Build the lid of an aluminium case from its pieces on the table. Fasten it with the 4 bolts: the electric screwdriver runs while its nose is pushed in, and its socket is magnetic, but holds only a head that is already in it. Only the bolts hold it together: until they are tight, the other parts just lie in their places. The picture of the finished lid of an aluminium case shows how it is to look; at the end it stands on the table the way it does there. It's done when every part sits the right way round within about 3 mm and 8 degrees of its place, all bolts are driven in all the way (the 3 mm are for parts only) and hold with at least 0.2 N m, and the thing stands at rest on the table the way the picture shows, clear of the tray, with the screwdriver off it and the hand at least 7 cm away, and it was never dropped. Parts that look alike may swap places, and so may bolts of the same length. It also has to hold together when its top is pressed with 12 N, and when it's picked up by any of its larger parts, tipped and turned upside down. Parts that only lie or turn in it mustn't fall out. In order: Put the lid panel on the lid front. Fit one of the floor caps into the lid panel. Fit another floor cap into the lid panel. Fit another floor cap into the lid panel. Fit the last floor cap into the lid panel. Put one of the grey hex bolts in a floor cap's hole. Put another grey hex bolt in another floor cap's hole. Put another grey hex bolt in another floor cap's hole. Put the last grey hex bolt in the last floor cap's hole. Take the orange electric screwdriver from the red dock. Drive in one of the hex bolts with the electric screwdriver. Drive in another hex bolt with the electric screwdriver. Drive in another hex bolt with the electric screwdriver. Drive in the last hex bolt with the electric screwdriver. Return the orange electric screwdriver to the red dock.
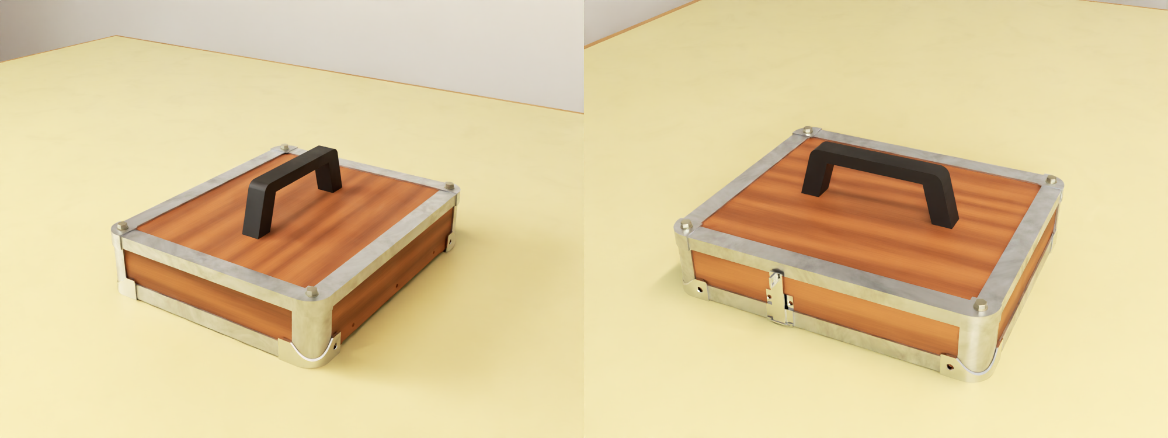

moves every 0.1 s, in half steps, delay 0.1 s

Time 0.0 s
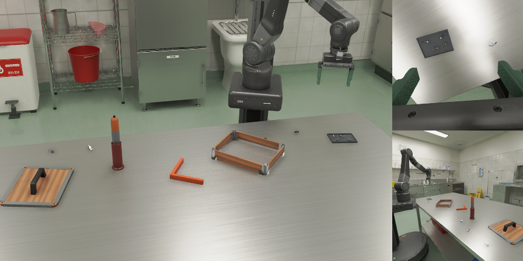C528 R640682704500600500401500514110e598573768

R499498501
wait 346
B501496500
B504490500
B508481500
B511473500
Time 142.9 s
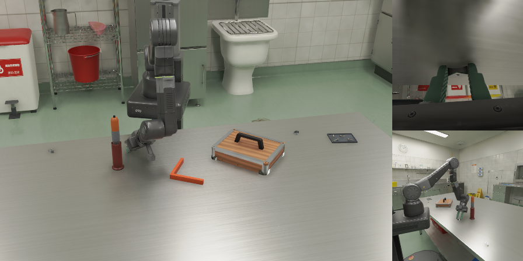C528 R431747675457570556420500439029e467619672

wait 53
R500496503
R500490503
R499482501499500499500
R499476501497500497500
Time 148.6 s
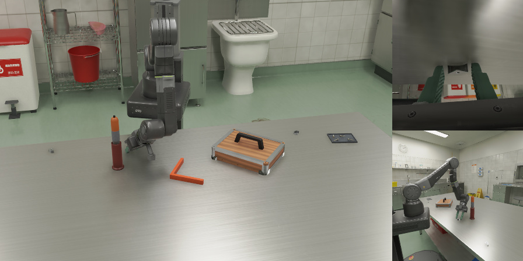C528 R431746675457570556420500439037e467619672

R497476503492498494500
R498480504487498488500
R498486504480498483500
R497492503476496482500
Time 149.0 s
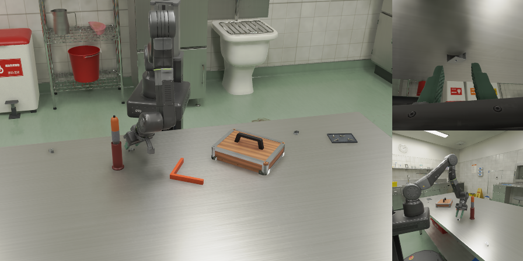C528 R430741675461577550421501439037e464609678

R496494504473496479500
R498494504474496477500
R500496506474496477500
R498500504474496480500
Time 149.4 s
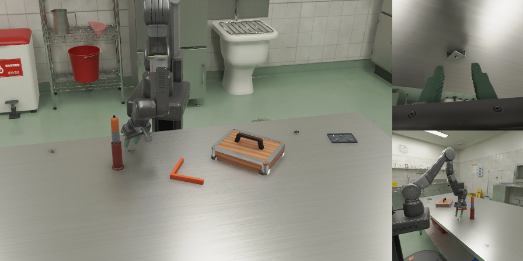C528 R430740676473590533423501436037e458600686

R497506505480498483500
R497510503485498486500
R499512501491498492500
R500508503
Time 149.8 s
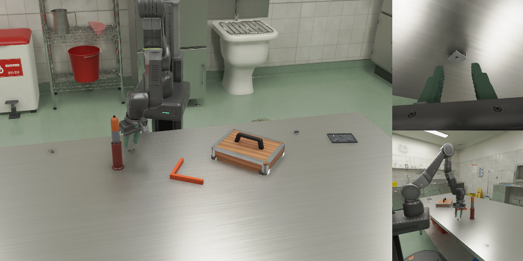C528 R429742676483597520424500435037e454598688

R501504504
hold
hold
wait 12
R501502501
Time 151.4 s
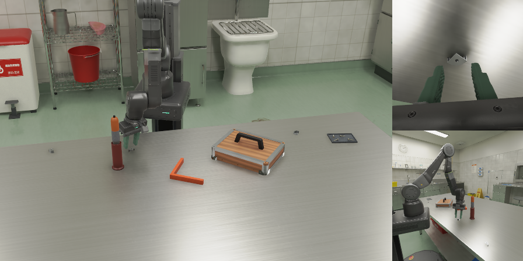C528 R430743676483597519424500434037e454598687

R501506501
R501508501
R500506500
R500508500501500499500
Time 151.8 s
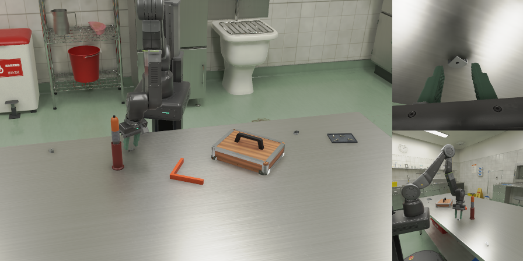C528 R430745676483597519425500434037e455600686

R500508503
R500506503
R500502503
hold
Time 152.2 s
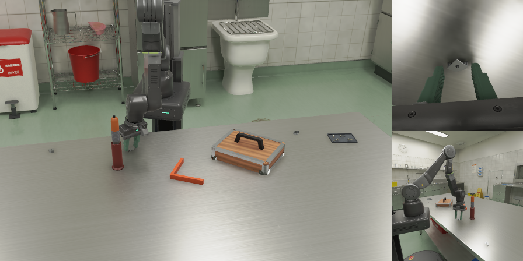C528 R430746676484597520424501434037e454601685

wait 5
R501500501500500500497
hold
hold
R499500501
hold
R499498501500500500497
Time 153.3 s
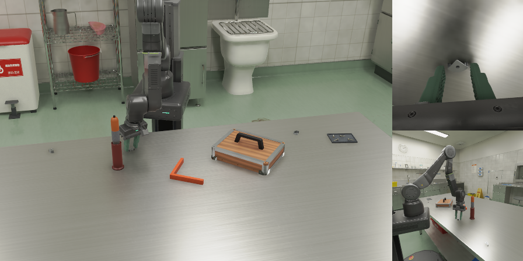C528 R430746676484597520424501434034e454601685

hold
R501498501499500501497
R501500501
R500500503500500500497
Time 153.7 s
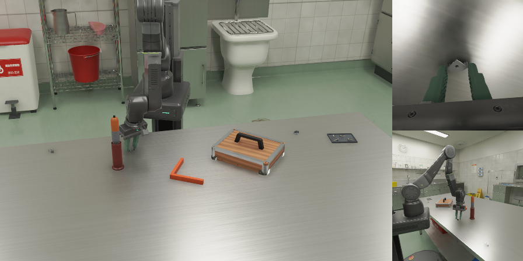C528 R430746676483597519425500434028e455601685

hold
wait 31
R500496500
R500492503
R504482504
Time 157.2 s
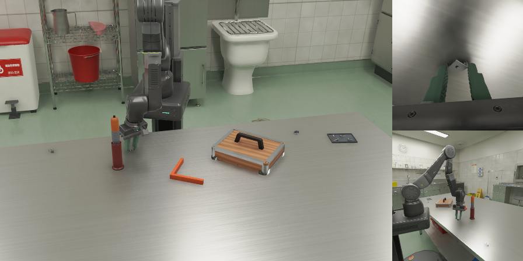C528 R430746676483597520424500434027e455601685

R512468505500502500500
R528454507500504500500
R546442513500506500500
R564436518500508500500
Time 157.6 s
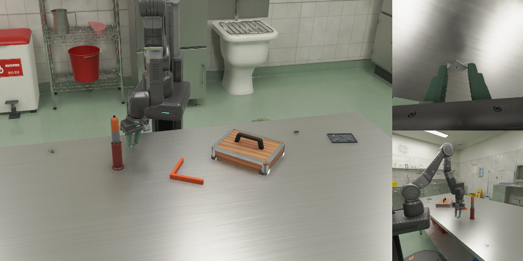C528 R433740677484597520424500436027e457596690

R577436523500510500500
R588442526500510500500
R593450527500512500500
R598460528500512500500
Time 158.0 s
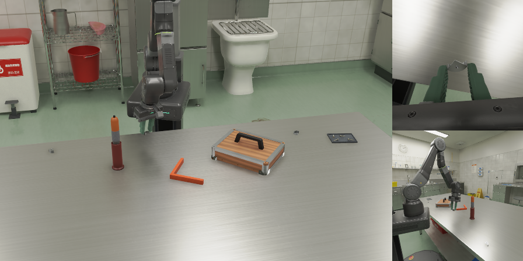C528 R451725682485597521419500441028e469583708

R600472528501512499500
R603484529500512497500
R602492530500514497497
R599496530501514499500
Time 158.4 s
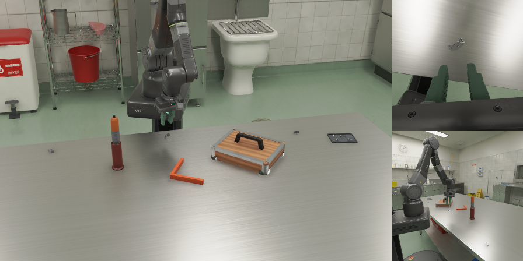C528 R473720688487597522414500449025e479581717

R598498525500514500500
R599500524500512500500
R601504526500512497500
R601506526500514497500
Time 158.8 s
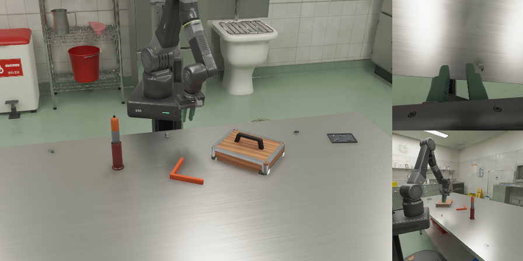C528 R491720692488597523410499456022e486581721

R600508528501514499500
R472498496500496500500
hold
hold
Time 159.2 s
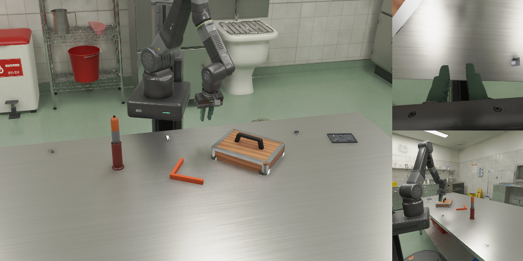C528 R499720695488597523409499459022e489582723

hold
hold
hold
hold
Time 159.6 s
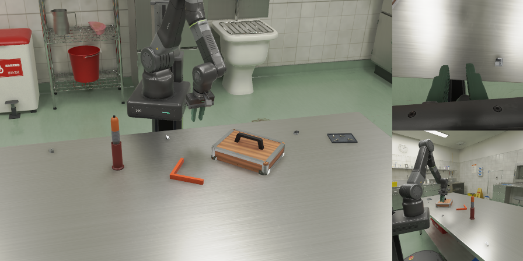C528 R499720694489597523409499459022e490582723

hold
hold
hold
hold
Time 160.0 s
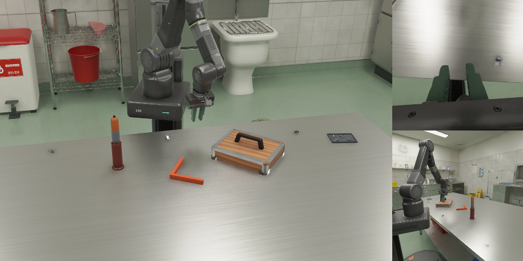C528 R499720694489597523409499459022e490582723

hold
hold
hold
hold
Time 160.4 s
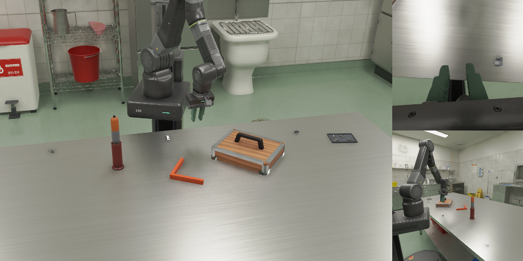C528 R499720694489597523409499459022e490582723

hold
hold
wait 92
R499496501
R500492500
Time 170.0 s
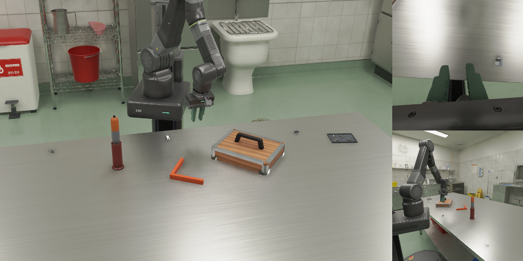C528 R499720694489597523409499459022e490582723

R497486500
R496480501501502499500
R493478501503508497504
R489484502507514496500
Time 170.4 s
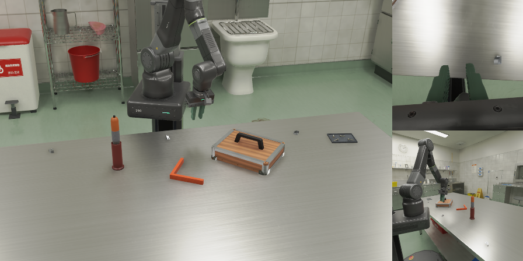C528 R498717694490597524408500460022e487580724

R483496505512522495503
R480506507513528494500
R478512509515530492500
R477514507516532491500
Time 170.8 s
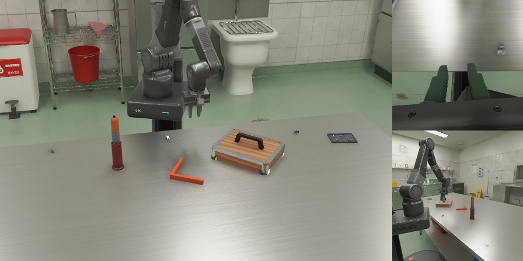C528 R495717695499595532403507477026e483581720

R476516506516532491503
R477514507516532491500
R477514507516532491506
R477512507515532492500
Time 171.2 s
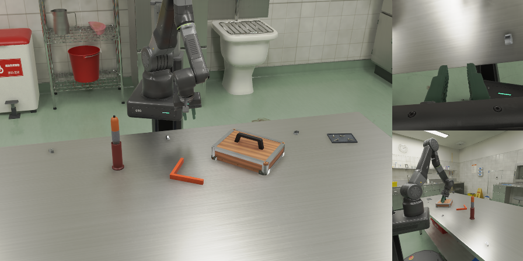C528 R491720696514590542401515502031e478584711

R477514507515532492500
R477514507516532491500
R477514507516532491504
R477516507516532491500
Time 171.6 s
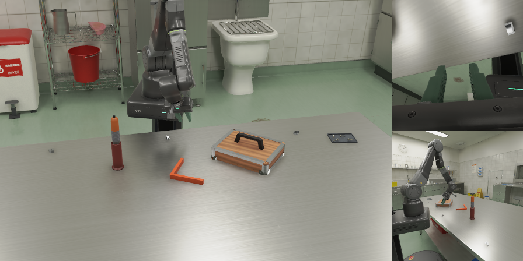C528 R486723697528584546405519524031e473586705

R475516509516532491500
R474516507515532492500
R477516507516532494503
R480516507517532493500
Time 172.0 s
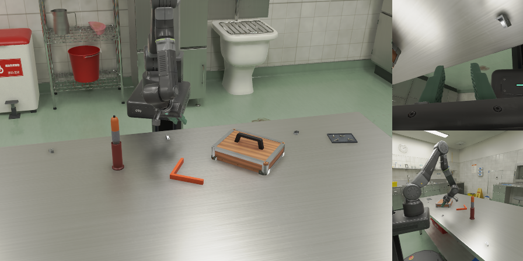C528 R481727699547575546416520551038e462593694

R480514507516532491500
R480514507515532492500
R478512509515532492500
R475512509516532491500
